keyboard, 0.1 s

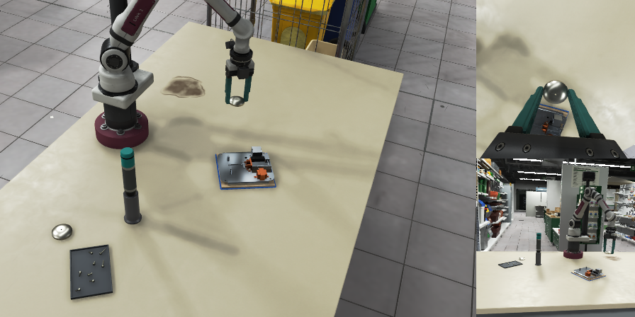R 60 929 1412, -1 100 1, 95 1 33, 51. Camera 1820, 4 64 77, 100 -7 0

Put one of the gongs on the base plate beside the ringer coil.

> a2 r1 s23 x10
